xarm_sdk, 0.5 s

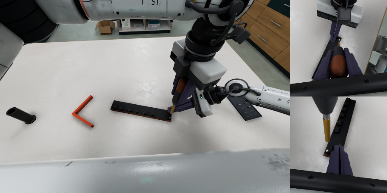R 375 -140 44, 6 72 -69, 100 -9 0, 2. L 346 -130 208, 0 0 -100, -94 -35 0, 32. Base. Camera 141 -4 520, 56 -3 -83, -5 -100 0
right.set_servo_cartesian([374.9, -140.0, 44.3, -179.8, -46.0, 84.6])
right.set_gripper_position(11)
left.set_servo_cartesian([346.4, -129.5, 208.4, 180.0, -0.1, -69.7])
left.set_gripper_position(213)
base.move(0.0, 0.0, 0.0)

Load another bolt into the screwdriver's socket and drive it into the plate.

right.set_servo_cartesian([362.2, -144.2, 64.9, -179.4, -69.6, 84.7])
right.set_gripper_position(0)
left.set_servo_cartesian([357.6, -117.4, 236.1, 180.2, 0.1, -16.0])
left.set_gripper_position(147)
base.move(0.0, -0.1, 0.0)
